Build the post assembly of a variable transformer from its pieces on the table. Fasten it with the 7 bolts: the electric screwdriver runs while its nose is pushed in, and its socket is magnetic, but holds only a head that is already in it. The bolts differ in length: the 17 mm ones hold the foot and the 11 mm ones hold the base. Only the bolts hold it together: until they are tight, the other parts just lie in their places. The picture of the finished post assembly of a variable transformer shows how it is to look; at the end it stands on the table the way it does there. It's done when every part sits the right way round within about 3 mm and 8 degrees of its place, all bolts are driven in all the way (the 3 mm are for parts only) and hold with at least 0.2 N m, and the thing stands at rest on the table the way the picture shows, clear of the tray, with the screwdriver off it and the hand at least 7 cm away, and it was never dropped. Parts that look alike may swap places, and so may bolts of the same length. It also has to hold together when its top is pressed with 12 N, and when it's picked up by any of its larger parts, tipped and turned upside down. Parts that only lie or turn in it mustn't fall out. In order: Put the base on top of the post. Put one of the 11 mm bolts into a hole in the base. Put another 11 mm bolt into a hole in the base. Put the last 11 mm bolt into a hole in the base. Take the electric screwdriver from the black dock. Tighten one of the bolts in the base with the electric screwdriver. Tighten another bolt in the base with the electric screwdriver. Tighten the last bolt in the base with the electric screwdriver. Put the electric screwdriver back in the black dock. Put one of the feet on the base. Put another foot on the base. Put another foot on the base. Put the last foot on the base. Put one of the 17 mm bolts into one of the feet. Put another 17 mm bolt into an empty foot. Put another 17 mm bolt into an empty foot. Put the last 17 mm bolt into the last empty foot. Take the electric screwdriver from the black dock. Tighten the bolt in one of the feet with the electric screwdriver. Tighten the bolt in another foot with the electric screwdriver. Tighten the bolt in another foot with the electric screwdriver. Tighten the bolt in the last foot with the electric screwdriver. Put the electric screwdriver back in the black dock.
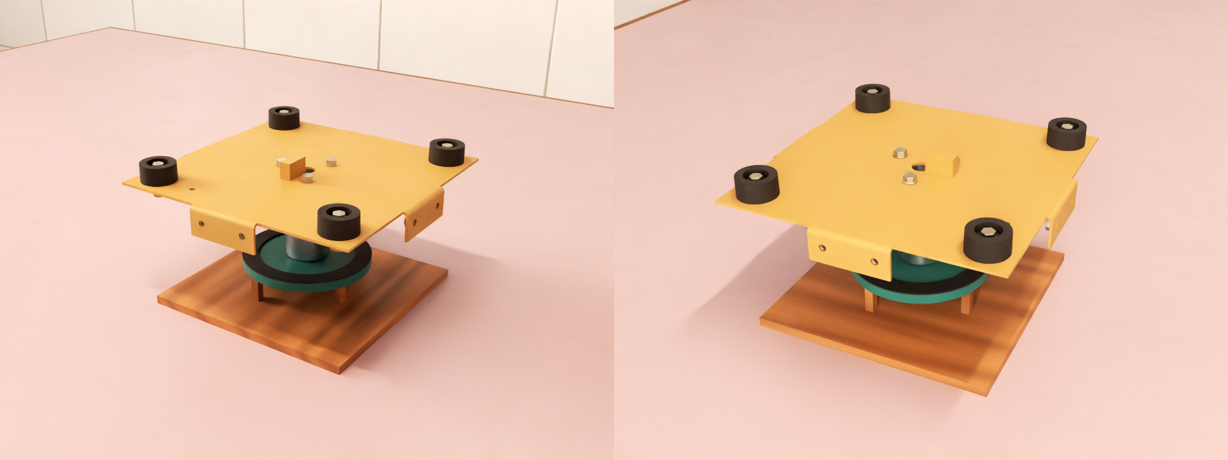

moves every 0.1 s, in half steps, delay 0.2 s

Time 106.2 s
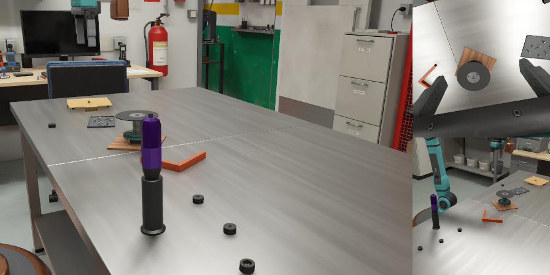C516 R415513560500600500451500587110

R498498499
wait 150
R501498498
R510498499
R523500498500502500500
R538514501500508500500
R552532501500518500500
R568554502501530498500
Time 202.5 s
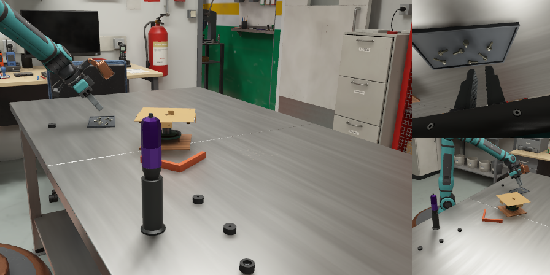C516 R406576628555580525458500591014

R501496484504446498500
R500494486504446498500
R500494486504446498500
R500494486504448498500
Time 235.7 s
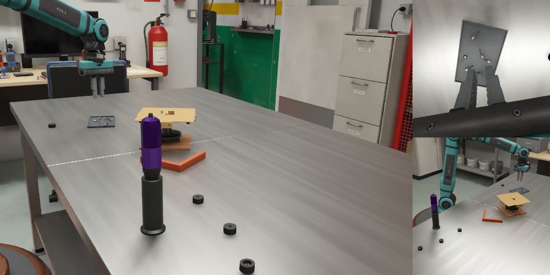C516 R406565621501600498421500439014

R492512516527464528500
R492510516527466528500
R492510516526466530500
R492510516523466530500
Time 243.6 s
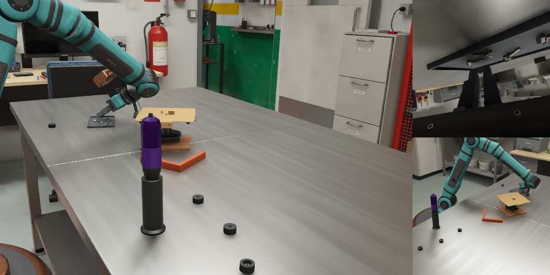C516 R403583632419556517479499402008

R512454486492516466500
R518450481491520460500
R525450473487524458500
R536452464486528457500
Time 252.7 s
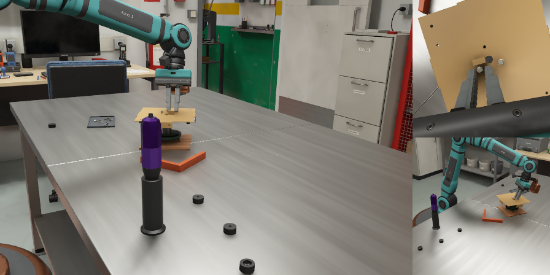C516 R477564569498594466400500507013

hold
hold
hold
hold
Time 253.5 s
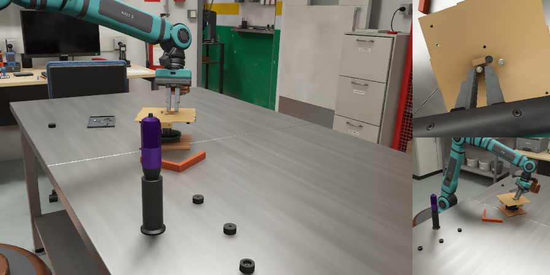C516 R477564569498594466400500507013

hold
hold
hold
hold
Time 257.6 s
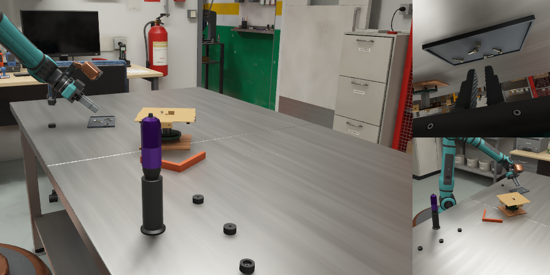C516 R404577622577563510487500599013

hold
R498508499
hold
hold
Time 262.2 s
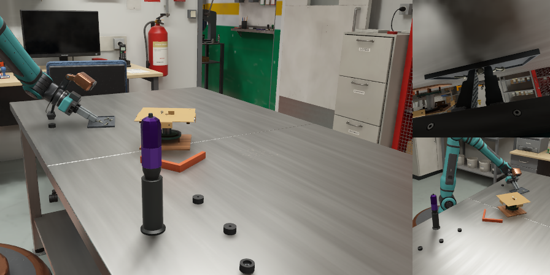C516 R403586623582556508490500600009

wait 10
R499490497
R499480497
R501466498502502501500
R501456498501502503500
R503452495501506510500
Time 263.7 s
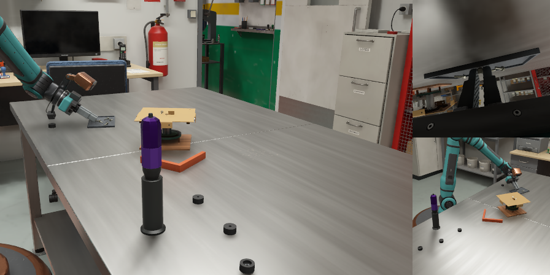C516 R403585623582556508490500600008

R507452493498508521500
R511452488499512531500
R516452484498514539500
R522448478500518543500
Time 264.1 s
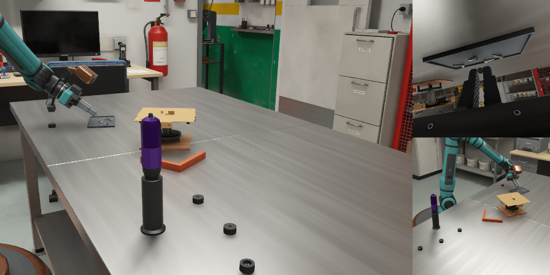C516 R403579622580559506492500600008

R530448470500522546500
R541452460503526545500
R553458449504532544500
R566462441506534541500
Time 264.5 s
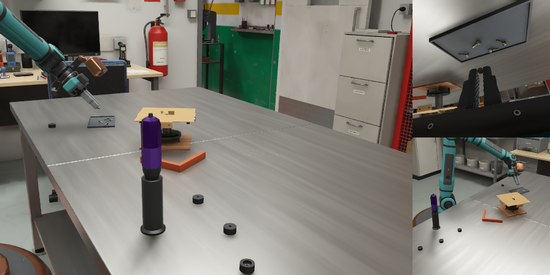C516 R406572620566575499501500600008

R576466433506538538500
R580470428507538536500
R582474425508540534500
R583478423509540533500
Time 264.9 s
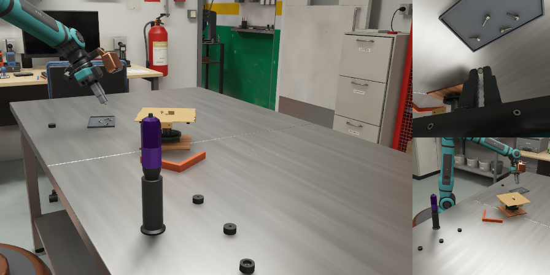C516 R415566612547588492518499598008

R583476423512542532500
R586476423513542531500
R587476424516542530500
R587476421517540528500
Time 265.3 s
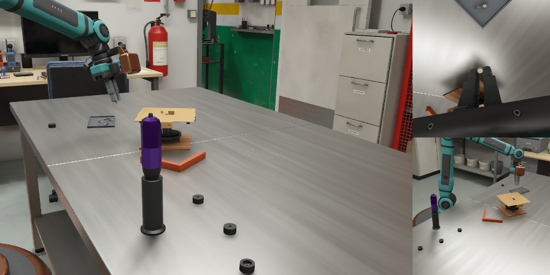C516 R428563601528595489538500592008

R584476422520540528500
R581476419520540528500
R581476419523540527500
R582476420524540526500
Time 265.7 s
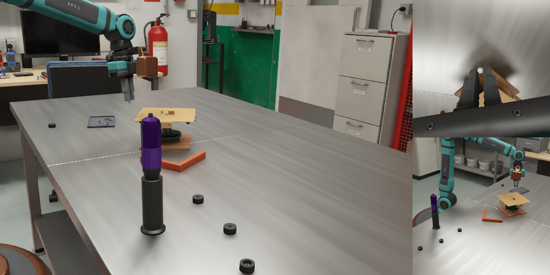C516 R441560589510599493557500582008

R584474422525540524500
R584476422526540522500
R584476422527540521500
R580482424527538518500
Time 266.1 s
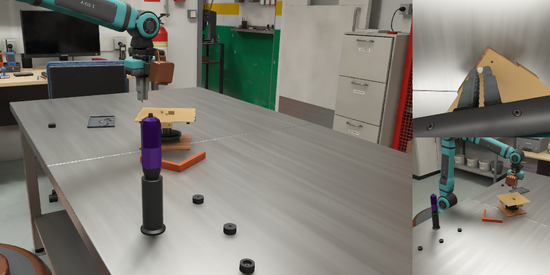C516 R454557577496600505573500568008

R573490431525536517500
R563506439521530512500
R551524450518524509500
R537536462513518506500
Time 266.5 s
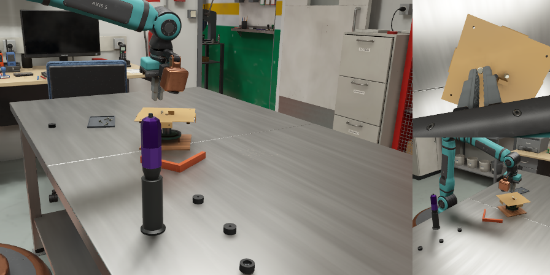C516 R466554566488597521586500552008

R522542474
R510534485
R503522492
R499508497
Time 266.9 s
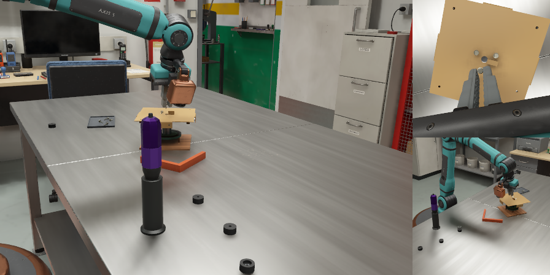C516 R473558559486594530591500542008

hold
hold
hold
hold
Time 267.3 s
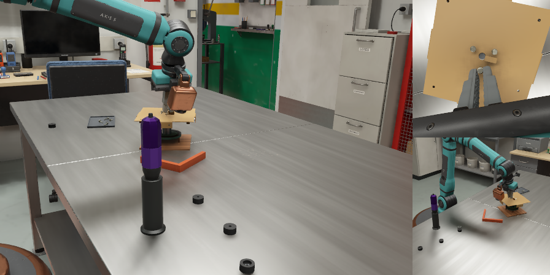C516 R474561559486594530591500541008

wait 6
R498500499
R496504499
R496508499
R496508499
hold
hold
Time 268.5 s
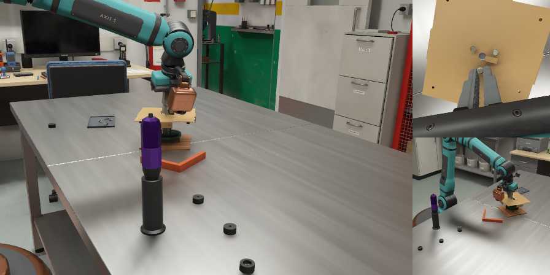C516 R474562559486594530591500541008

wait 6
R497500501
hold
R497502501
R497502501
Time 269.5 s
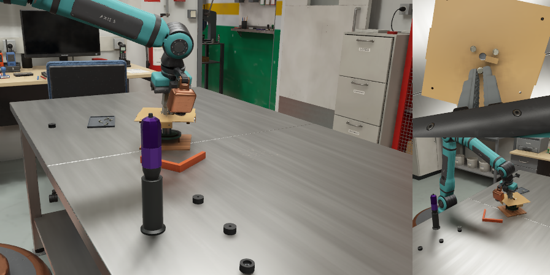C516 R474563559486594530591500541008

R498502499
R498502499
hold
hold
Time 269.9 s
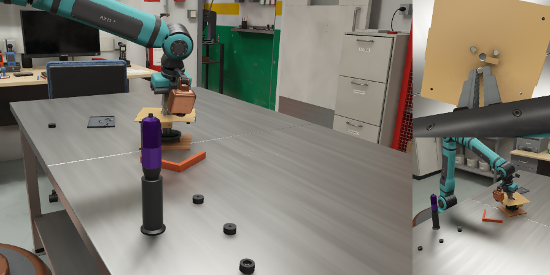C516 R474564559486594530591500541008

hold
hold
hold
hold
hold
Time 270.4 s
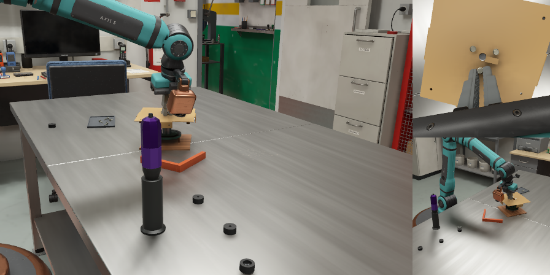C516 R474564559486594530591500541008

R497498501500500500514
R497498501500500500505
hold
R498498499
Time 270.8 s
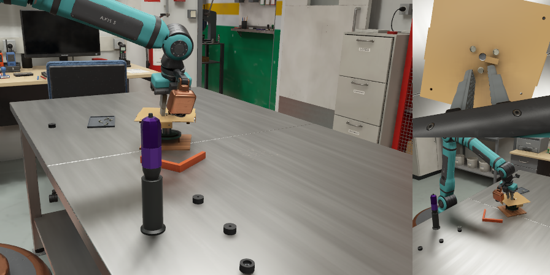C516 R474564559486594530591500541022

hold
hold
hold
hold
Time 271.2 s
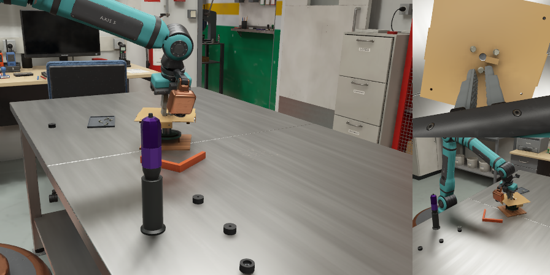C516 R473564559486594530591500541013

hold
hold
hold
hold
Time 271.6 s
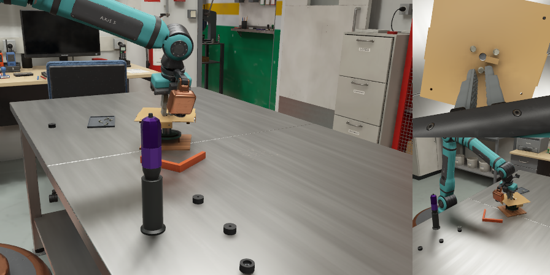C516 R474564559486594530591500541013

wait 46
R498496499
R498488499
R498476499
R499462497
R499450494500500500540
R501436488498500499540
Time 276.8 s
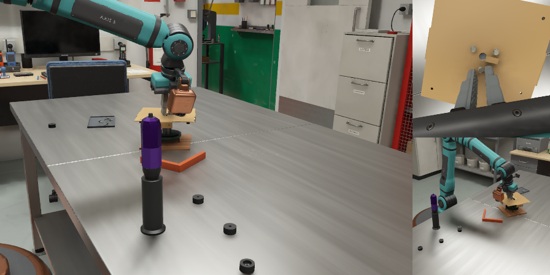C516 R474563559486594530591500541013

R499422480497500498540
R500414457493500496521
R498410431491500496500
R499420401489500495500
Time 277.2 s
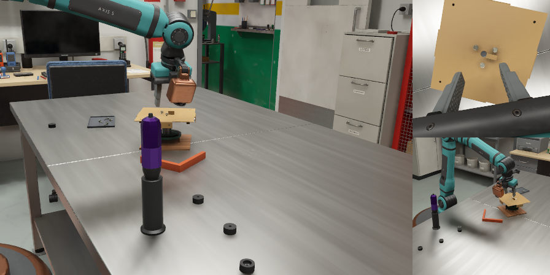C516 R474555557487595530591500541062

R500434382491500496500
R501450366491500496500
R498460359491500496500
R498466356489500495500
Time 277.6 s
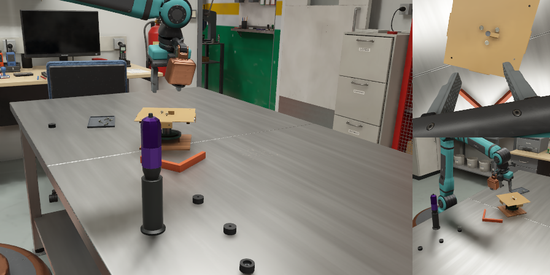C516 R474542545489596525591500541064

R499470357489500495500
R499472357489500495500
R501470356491500496500
R499470357491500496500
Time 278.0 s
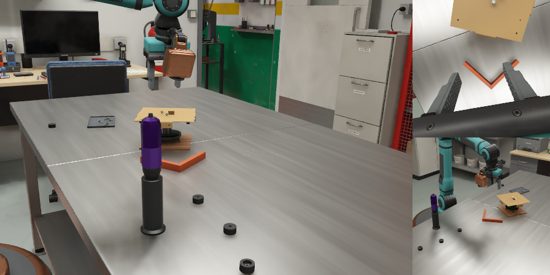C516 R474537524491597521591499541064

R501470359491500496500
R501472359488500497500
R503472355488500497500
R502472354488500497500
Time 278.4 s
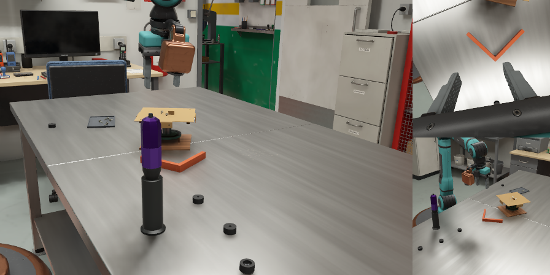C516 R475533502493598517591499541064

R499472355489500495500
R499470355489500495500
R500468353489500495500
R500468353489498495500
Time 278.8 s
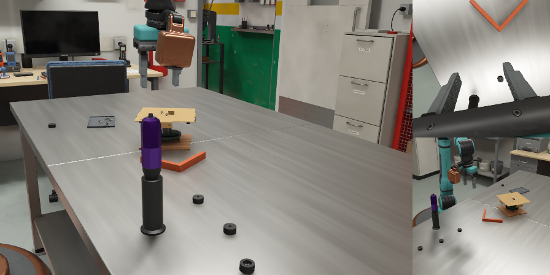C516 R475529481495599512591500540064

R501470356491498496500
R501470359491500496500
R502472364491500496500
R504478372489500498500
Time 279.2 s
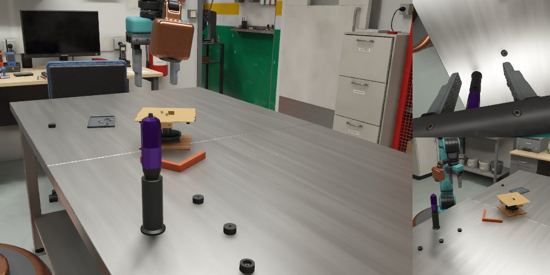C516 R476524459498600507591499541064

R502486386489500498500
R501502402492500497500
R499518420
R500530442
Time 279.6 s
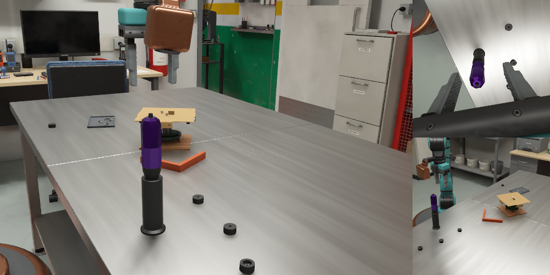C516 R476521439499600503591500541064

R502532465
R500524483
R499512494498500499500
hold
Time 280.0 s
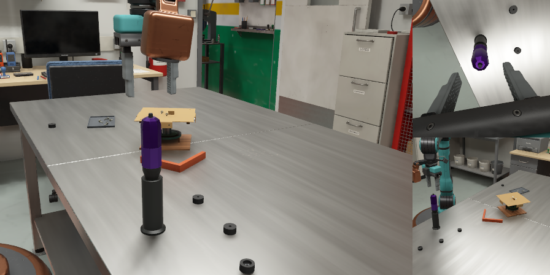C516 R477524428500600501591500541064

hold
R497498501
hold
hold
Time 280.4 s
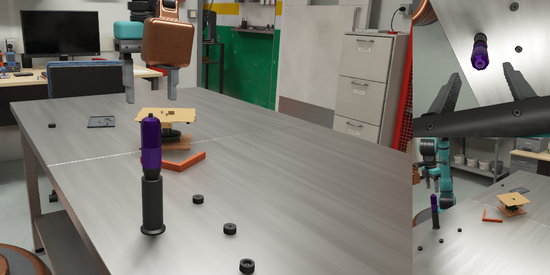C516 R477526428500600500591500541064

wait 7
R497500501
R496510499
R494524501500502500486
R493542500500504500500
R493556503
R494568501
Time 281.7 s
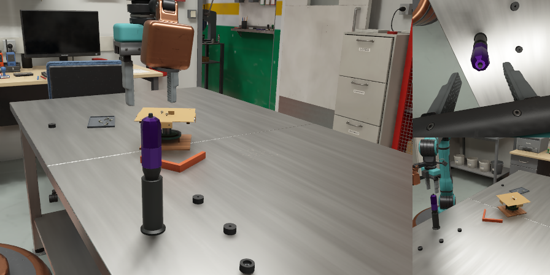C516 R477528427500600500591500541058

R496574502
R499570502
R499562502
R497550501
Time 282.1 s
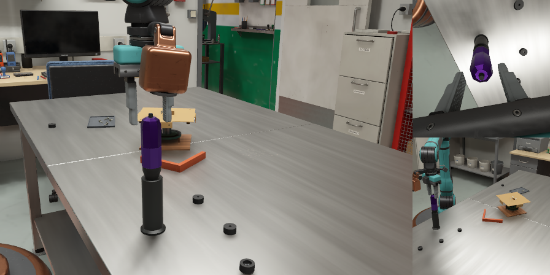C516 R476537428500600500592500539050

R497536501498500499500
hold
R497508501
hold
